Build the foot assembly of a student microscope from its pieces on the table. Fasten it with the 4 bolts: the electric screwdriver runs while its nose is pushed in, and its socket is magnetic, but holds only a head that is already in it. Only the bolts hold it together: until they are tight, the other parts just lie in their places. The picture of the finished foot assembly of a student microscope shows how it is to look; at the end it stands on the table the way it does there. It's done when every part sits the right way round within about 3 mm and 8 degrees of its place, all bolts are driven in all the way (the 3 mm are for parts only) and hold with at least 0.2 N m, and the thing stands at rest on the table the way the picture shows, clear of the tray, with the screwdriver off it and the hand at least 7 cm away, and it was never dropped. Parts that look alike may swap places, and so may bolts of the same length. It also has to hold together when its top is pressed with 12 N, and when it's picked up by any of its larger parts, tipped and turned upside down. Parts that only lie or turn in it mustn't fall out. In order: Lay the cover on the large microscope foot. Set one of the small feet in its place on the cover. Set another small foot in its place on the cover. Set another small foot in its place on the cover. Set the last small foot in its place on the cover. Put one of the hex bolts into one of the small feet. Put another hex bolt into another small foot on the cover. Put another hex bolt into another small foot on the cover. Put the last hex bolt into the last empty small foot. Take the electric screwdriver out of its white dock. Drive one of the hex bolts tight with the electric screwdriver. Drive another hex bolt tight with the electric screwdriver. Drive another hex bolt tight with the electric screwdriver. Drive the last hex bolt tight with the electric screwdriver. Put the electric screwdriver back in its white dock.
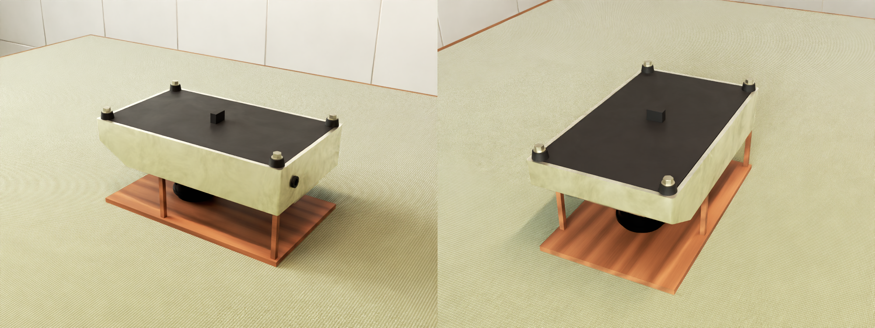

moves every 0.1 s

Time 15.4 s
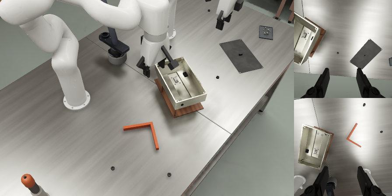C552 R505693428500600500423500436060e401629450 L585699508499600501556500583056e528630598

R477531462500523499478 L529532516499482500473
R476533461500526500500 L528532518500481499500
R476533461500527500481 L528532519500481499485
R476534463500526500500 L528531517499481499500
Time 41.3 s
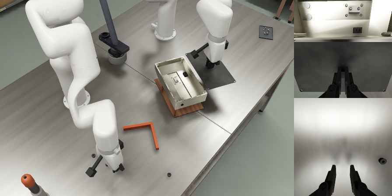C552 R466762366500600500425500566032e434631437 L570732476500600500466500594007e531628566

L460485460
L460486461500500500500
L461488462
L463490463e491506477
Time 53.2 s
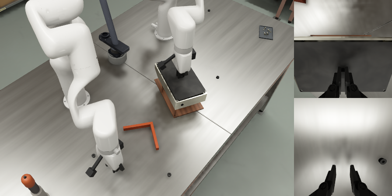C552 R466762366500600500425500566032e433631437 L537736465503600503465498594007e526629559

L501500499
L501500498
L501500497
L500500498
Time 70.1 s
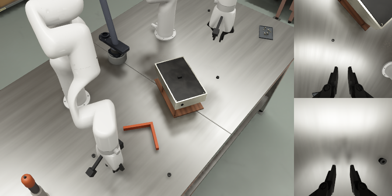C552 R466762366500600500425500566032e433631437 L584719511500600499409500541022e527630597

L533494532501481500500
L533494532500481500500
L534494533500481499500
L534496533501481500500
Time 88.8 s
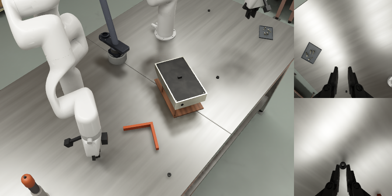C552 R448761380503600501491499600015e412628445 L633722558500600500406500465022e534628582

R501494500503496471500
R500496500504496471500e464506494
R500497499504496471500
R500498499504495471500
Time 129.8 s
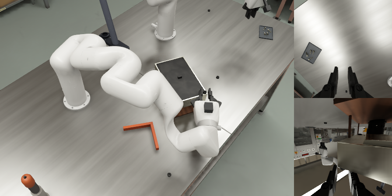C552 R562737440507497600400500507027e480684420 L633722558500600500406500465022e534628582

R499496498
R498491494
R496484486498500500500
R491483476494501501505
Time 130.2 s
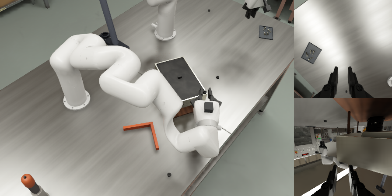C552 R561733438507498600400500507027e479682419 L633722558500600500406500465022e534628582

R485490465488502501500
R480502459482503502503
R478511456476504503500
R478511456472504503500
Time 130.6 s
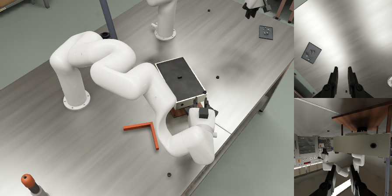C552 R554733421512522597401500512031e474671418 L633722558500600500407500465022e534628582

R478513457471504504500e491468519
R477514457470504505500
R478512455469504505500
R478514455469504506500
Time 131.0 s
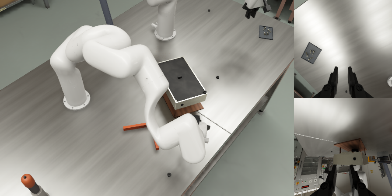C552 R544738403515560578402500519030e470659426 L633722558500600500406500465022e534628582

R479516457471505506500
R478517455470505507505e495483525
R479516456470505508500
R480516459471504508500
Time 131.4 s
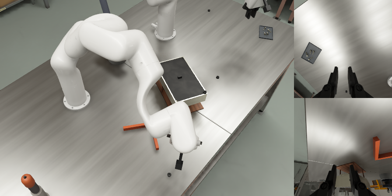C552 R535745385512588546403500526033e468652435 L633722558500600500406500465022e534628582

R478517456470504508500
R477518456472504508497e506500523
R481518461477504507500
R482521466482503506500
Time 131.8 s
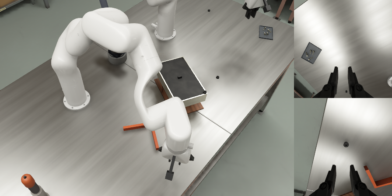C552 R526752367504599511405500531031e469651442 L633722558500600500407500465022e534628582

R487524476489502504500
R494523489495500502500
R497518496498500501500
R499510498
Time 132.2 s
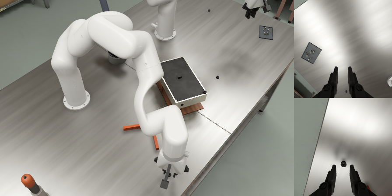C552 R522760360500600501405500532031e472655442 L633722558500600500406500465022e534628582

hold
hold
R501500501
hold
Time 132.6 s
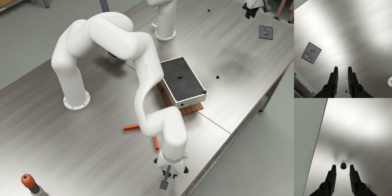C552 R522761359500600500406500533031e473655442 L633722558500600500406500465022e534628582

hold
hold
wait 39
R500501501499500500500
R500502503496500501500
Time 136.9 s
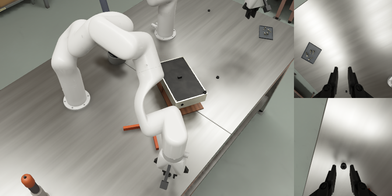C552 R522761360500600499406500533031e473655442 L633722558500600500406500465022e534628582

R501503505494500502500
R502503505493500503500
R501503504492500503500
R501503505493500503500
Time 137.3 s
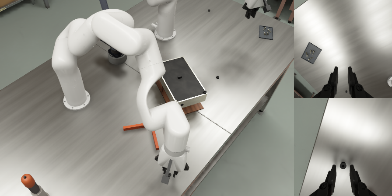C552 R523763362496599489406500533031e474655447 L633722558500600500406500465022e534628582

R501503504494500502500
R500504502495500501500
R500505502e504505508
R500505502499500501500
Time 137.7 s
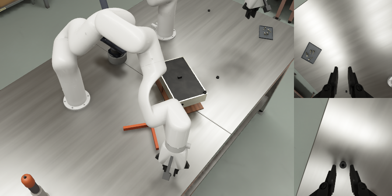C552 R523764363495599484406501533031e475657452 L633722558500600500406500465022e534628582

R499505500
R500504499
R500505500
R500500500
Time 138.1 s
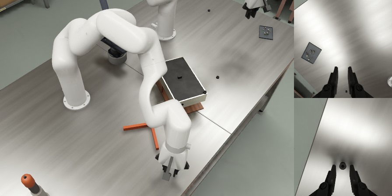C552 R523765363494598484406500533032e476658452 L633722558500600500406500465022e534628582

hold
hold
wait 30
R500500500500500500477
hold
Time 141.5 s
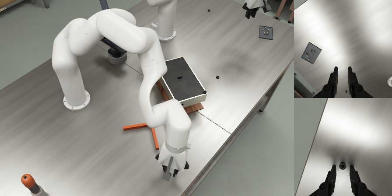C552 R523765363494598484406500533031e476657452 L633722558500600500406500465022e534628582

hold
hold
hold
hold
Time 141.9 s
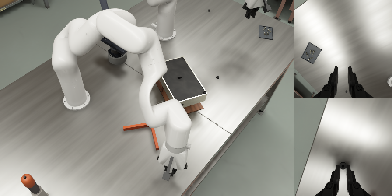C552 R523765363494598483406500533015e476657452 L633722558500600500406500465022e534628582

hold
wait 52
R500500500
R500496500502500499500
R500491500505501498500
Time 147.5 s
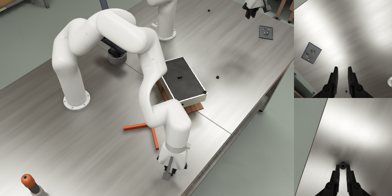C552 R523765363494599485406500533015e475657452 L633722558500600500406500465022e534628582

R500489498512503495500
R500492498520505493500
R498492495525506490500
R500492496527506488500e491503455
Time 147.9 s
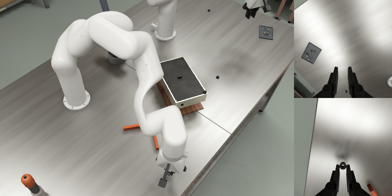C552 R523761362503600508408500539015e472654440 L633722558500600500406500465022e534628582

R499493495528507487500
R499495496528507486500
R498497495527507486500
R499498496527506485500
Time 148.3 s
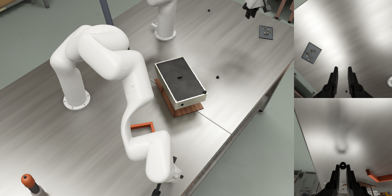C552 R522759360523587543412500548015e468659421 L633722558500600500406500465022e534628582

R498500496527506484500
R497500495526507484500
R497502496525507484500e484533460
R497505497524507484500
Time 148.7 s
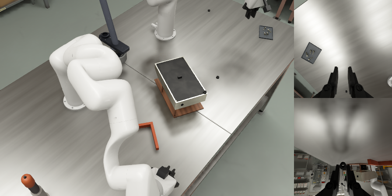C552 R521759359544560567417500555015e461670404 L633722558500600500406500465022e534628582

R497507498518505487500
R498508498512503491500
R501504500506502495500
R499503500
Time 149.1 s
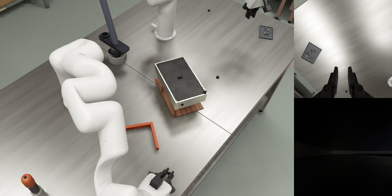C552 R521761358555539574420500559015e457680395 L633722558500600500406500465022e534628582

hold
hold
hold
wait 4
R500502500
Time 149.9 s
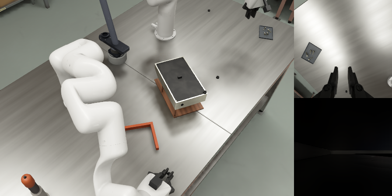C552 R520761358555539573420500560015e457679395 L633722558500600500406500465022e534628582

R501504500
R501505500
R501504500
R500504499
